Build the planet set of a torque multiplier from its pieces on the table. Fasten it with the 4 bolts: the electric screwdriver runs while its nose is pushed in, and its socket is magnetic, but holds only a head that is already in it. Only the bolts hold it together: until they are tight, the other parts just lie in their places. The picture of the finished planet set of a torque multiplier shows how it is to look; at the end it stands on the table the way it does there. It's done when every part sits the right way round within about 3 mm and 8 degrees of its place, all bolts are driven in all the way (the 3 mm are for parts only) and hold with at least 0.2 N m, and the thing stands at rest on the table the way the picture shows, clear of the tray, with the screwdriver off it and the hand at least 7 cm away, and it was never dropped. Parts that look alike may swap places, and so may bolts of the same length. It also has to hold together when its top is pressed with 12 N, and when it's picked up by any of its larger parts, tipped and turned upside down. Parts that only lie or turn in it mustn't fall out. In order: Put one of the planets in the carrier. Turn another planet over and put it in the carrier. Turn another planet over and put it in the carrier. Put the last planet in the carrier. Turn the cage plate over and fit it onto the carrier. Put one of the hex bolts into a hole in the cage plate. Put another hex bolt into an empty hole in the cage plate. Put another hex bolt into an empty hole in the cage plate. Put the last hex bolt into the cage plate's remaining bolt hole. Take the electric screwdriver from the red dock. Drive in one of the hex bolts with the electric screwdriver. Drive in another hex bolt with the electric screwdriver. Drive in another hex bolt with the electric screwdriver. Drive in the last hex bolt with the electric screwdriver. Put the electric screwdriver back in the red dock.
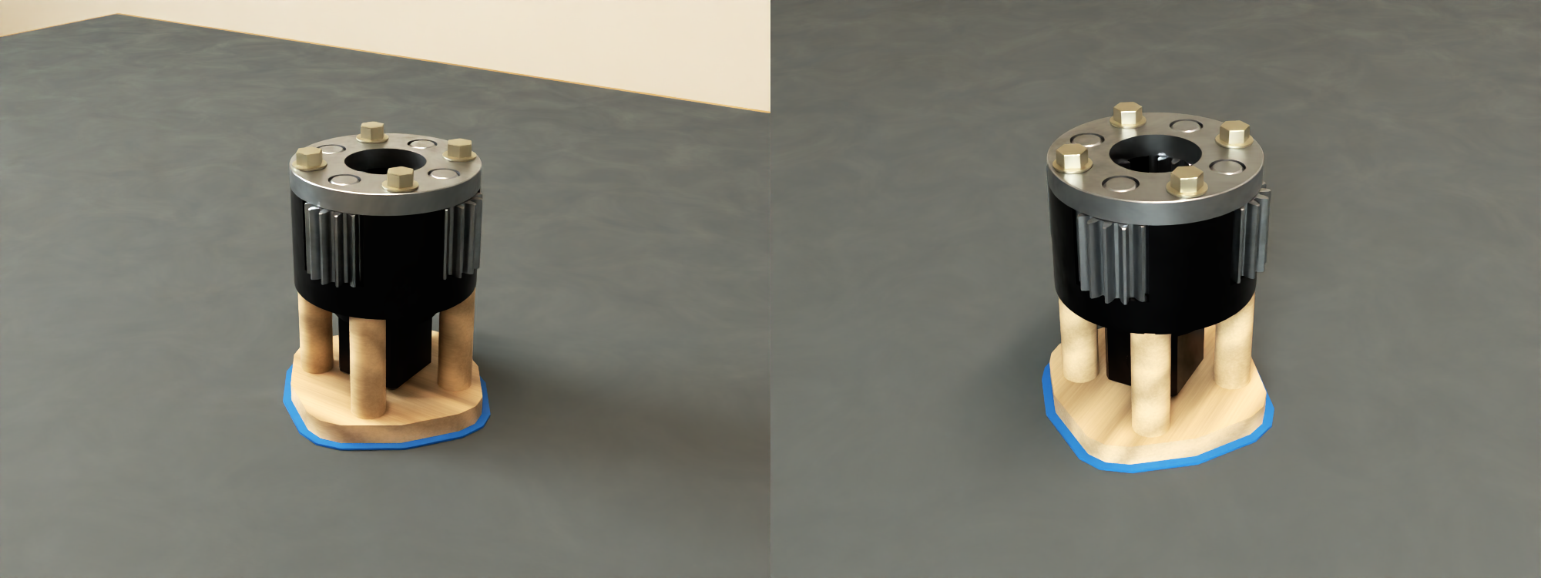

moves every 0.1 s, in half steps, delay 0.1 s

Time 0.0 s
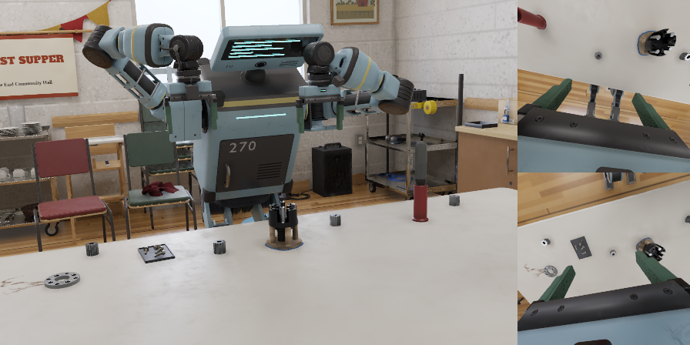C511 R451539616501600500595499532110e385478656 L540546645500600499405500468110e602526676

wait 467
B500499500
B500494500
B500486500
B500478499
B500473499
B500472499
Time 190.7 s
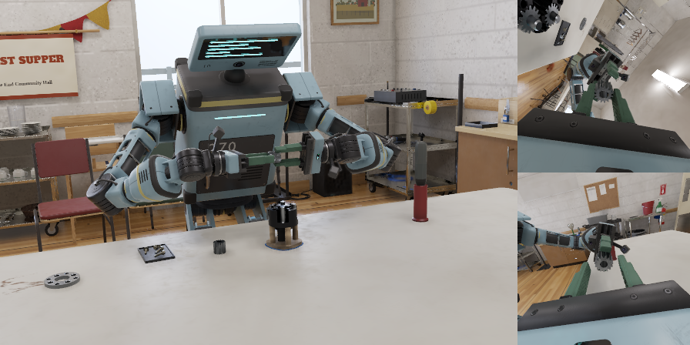C511 R503559617595500532532497405050e385583632 L506559618405500468511407466031e596575700

R502500501500500500460
R500500500500500500465
hold
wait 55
L500500500500500500519
hold
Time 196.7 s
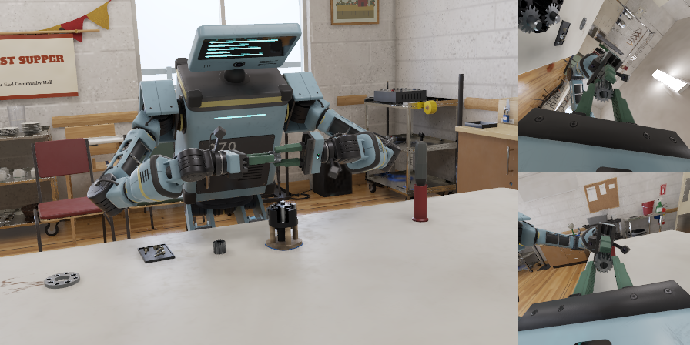C511 R503559617595500532532497405031e386583632 L506559618405500468511407466035e596575700

hold
hold
R497500497 L504500501
R492502487499500502500 L517500506
R491506482499502508500 L535500514
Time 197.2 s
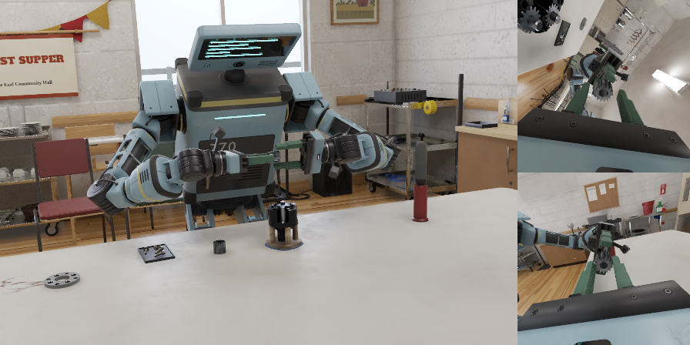C511 R502559616595501532532497405031e385583632 L507559619405500468511407466050e597575701

R497508484498504518500 L557500519
R504512489497506528500 L570500524
R506512489497508535500 L572500524
R504512487494508536500 L564500522
R506512487495506534500 L545500515e516488529
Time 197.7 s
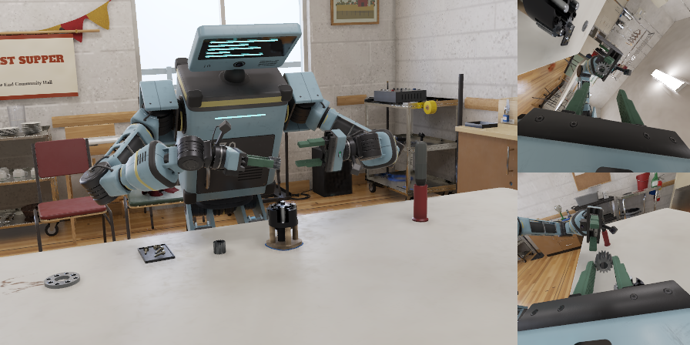C511 R503562612593527526527501404031e383570624 L525559625405500468511407466050e603573713

R507514485497506535500 L528500510
R508514484496508537500
R508512484494508536500 L502500501
R507510485494506536500
R507510485497506535500
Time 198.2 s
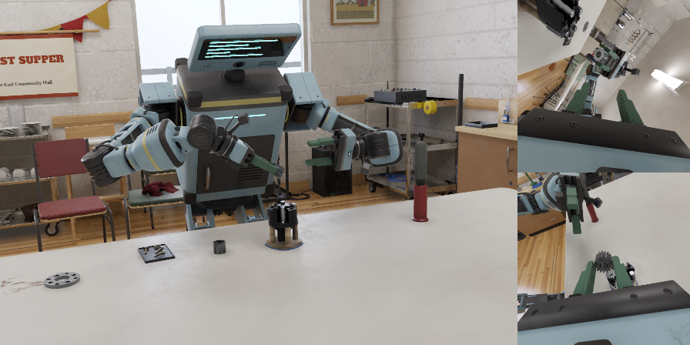C511 R505566608579558519520505402031e390557616 L528559626405500468511407466050e604572716

R508512484497508535500
R506512483494508536500
R506510483494506536500
R507510485495506534500
R507510485495508534500
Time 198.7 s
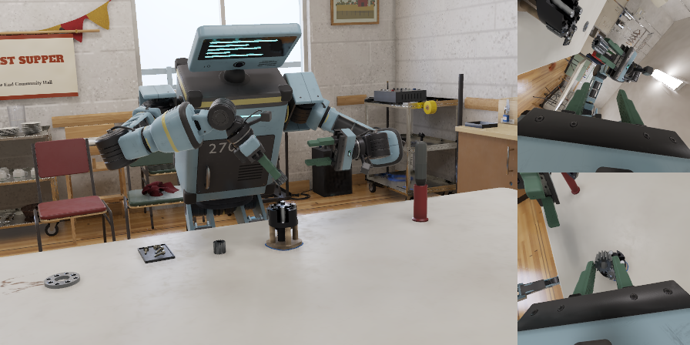C511 R507570604556582512511507401031e403545612 L528559626405500468511407466050e604572716

R505510485494508536500
R503510484496506537500
R503510486496506537500
R503508486495508534500
R504508489495508534500
